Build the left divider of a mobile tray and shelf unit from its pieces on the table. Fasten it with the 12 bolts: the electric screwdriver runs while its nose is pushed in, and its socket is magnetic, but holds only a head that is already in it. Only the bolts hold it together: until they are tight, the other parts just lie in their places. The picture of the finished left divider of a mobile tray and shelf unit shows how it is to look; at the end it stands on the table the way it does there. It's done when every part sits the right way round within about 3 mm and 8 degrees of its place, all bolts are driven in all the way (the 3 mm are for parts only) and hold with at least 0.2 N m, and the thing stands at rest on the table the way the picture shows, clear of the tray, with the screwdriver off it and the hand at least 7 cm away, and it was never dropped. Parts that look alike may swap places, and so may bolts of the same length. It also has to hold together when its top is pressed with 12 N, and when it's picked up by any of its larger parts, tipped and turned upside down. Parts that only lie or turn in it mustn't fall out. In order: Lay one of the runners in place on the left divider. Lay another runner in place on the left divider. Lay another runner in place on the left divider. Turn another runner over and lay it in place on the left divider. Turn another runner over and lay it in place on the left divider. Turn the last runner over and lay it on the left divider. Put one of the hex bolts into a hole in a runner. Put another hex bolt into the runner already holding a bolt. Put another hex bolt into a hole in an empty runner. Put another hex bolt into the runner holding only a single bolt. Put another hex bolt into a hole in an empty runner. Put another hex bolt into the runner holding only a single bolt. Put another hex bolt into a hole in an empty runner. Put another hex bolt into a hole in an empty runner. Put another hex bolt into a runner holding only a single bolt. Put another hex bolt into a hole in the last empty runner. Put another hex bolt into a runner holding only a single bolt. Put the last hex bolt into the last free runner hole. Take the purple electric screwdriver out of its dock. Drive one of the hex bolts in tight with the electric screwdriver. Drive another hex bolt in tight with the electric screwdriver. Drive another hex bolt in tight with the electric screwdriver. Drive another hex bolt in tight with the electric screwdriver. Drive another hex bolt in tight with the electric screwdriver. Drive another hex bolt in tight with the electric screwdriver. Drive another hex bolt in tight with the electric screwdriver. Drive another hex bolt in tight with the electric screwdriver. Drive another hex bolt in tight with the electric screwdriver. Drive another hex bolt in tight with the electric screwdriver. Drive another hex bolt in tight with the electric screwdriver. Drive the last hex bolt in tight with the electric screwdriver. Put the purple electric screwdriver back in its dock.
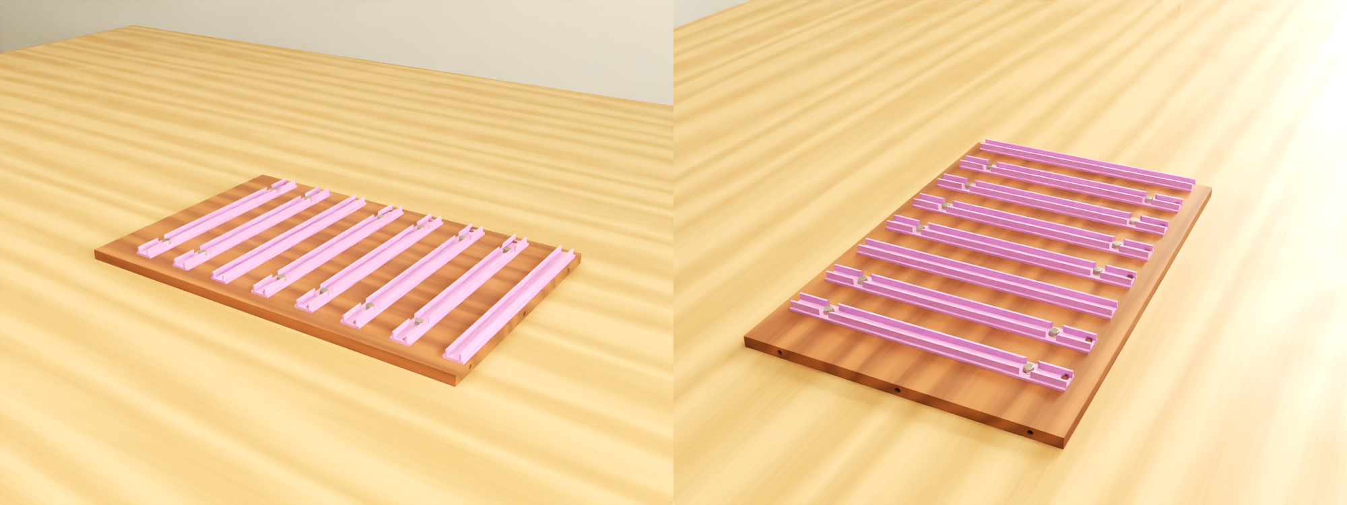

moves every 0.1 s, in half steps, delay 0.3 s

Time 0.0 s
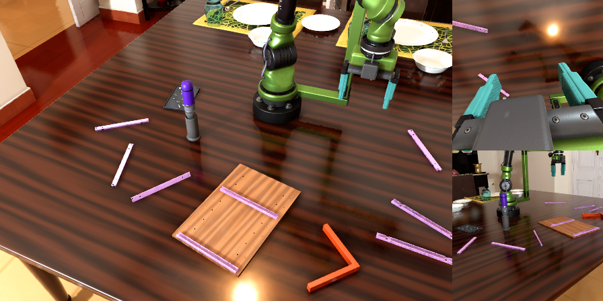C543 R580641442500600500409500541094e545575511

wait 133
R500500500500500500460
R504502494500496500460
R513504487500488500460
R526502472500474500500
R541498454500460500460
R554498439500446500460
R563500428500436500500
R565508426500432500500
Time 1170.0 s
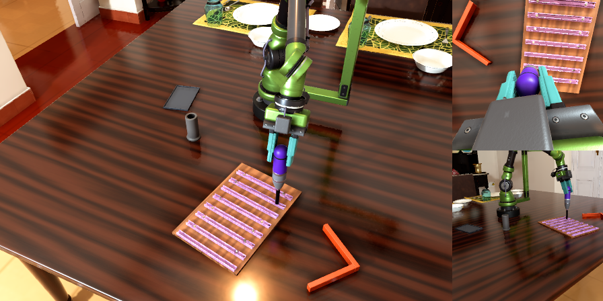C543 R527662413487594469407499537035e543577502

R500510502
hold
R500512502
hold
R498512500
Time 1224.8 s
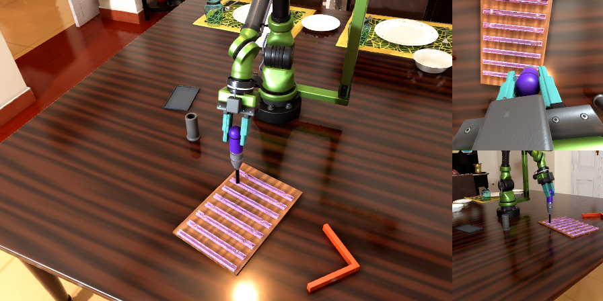C543 R501662433488594468407500536035e535574516

hold
hold
hold
hold
hold
hold
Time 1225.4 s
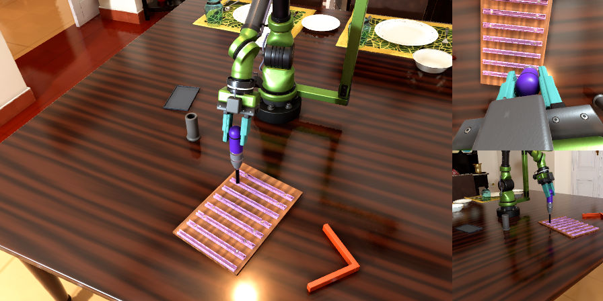C543 R501662433488594468407500536035e535574516

hold
hold
hold
hold
hold
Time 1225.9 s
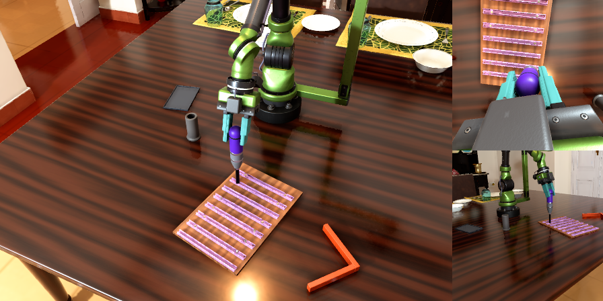C543 R501662433488594468407500536035e535574516

hold
hold
hold
hold
hold
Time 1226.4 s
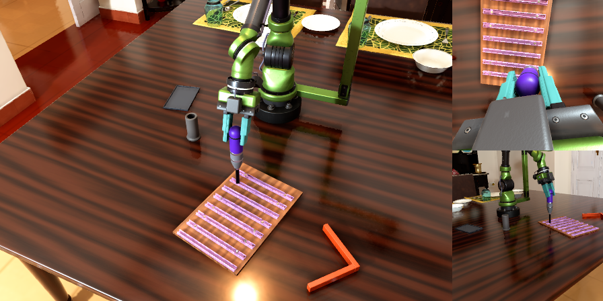C543 R501662433488594468407500536035e535574516

hold
hold
hold
hold
hold
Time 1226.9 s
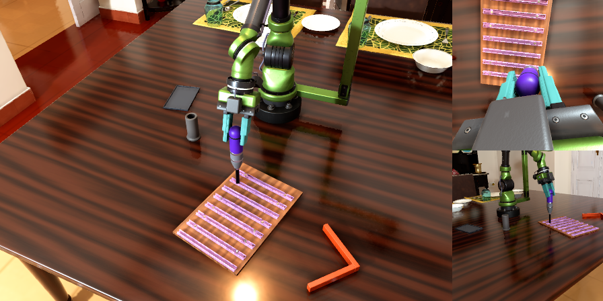C543 R501662433488594468407500536035e535574516

hold
hold
hold
hold
hold
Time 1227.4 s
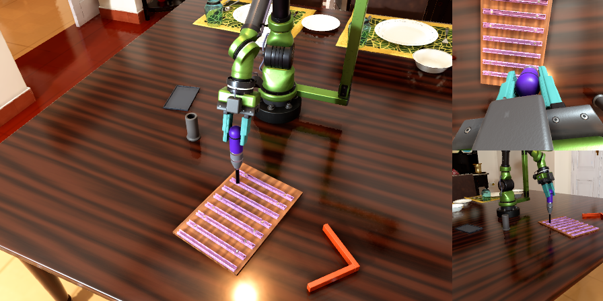C543 R501662433488594468407500536035e535574516

hold
hold
hold
R502506502
R504498502
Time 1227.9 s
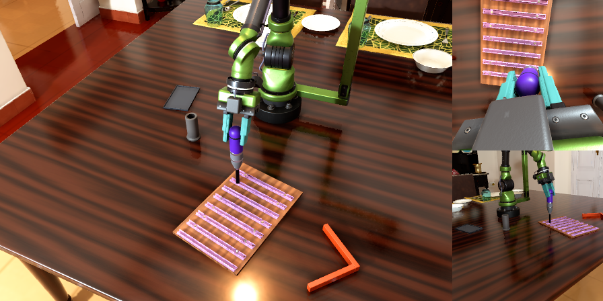C543 R501662433488594468407500536035e535574516

R498496504500500498500
R490500501502500492500
R478502501503502484500
R470504500505502478500
R466504498505500476500
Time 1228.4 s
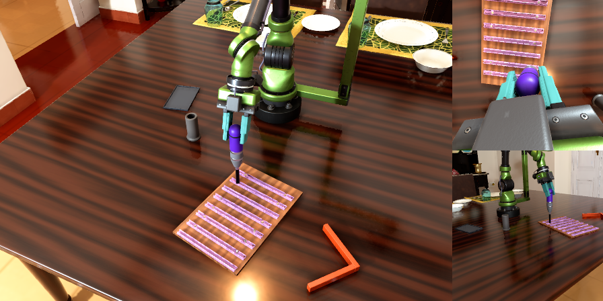C543 R500661433488594467407501536035e535574517

R468504496505500476500
R476502497503500482500
hold
R498498500
hold
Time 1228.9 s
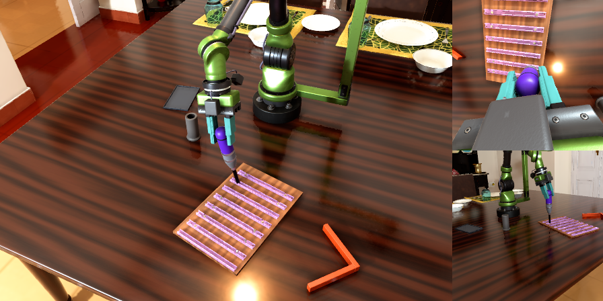C543 R492662432507595470409518537035e530576509

hold
R498498500500500498500
R490500499502500492500
R480502497503500484500
R472506498503500478500
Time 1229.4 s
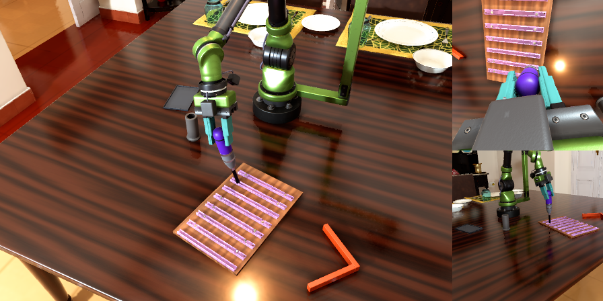C543 R492662432508595470409519537035e529576507

R466510498504500474500e463522456
R466512498504500474500
R472512496503500478500
R480510497501500484500
R488506497500500492500
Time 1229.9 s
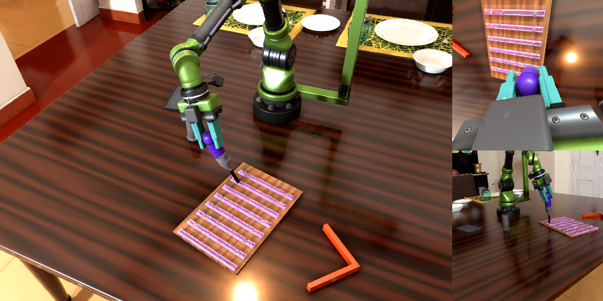C543 R485664431524593473414534538035e522580500

R494502498500500496500
R498498498
R498494498
R498490498
R498488498498502502500
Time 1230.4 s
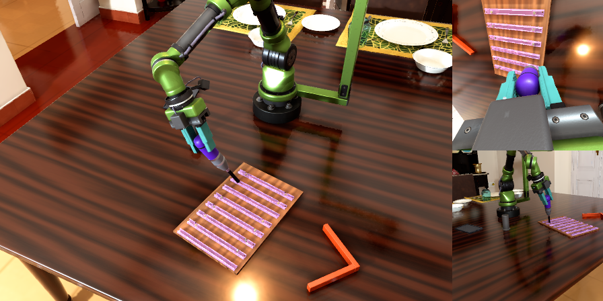C543 R481666430534590475418542538035e515584494

R500488500498502504500
R504484502496502508500
R508478502489502513500
R514474503481504519500
R518474503475506522500
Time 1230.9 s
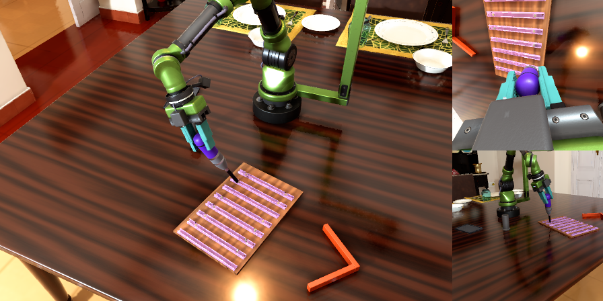C543 R481664430532591473417540538035e516583495

R518480505470506524500
R518488505473504522500
R514494505479504515500
R510498505485502509500
R504498504492500505500
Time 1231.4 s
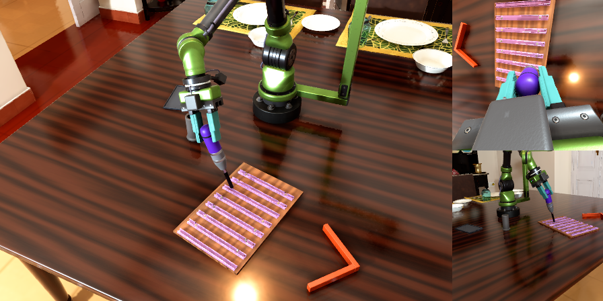C543 R485659431512587452411531535035e526577508

hold
R500498500
hold
hold
hold
hold
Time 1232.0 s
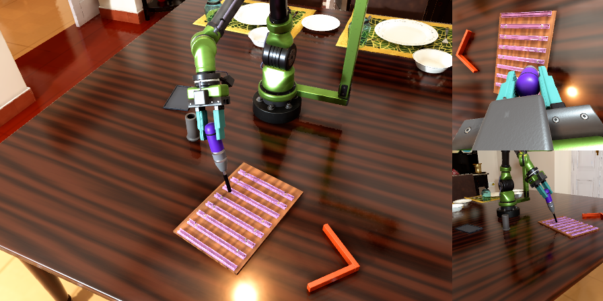C543 R487658432506583444410528533035e530575514

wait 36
R492500498
R480502497
R472504496
R468508496
R476510497
R488506499
R498504498
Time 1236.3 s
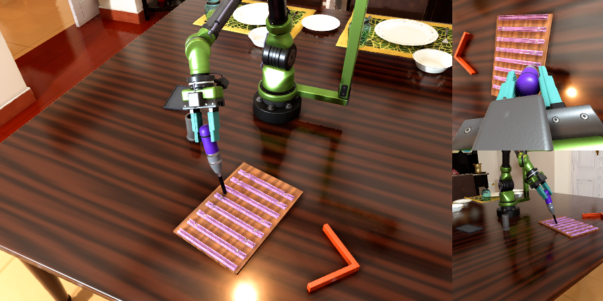C543 R483660431506583444410528533035e528575512

R500504498
R502504500
R502502500
R504504500
hold
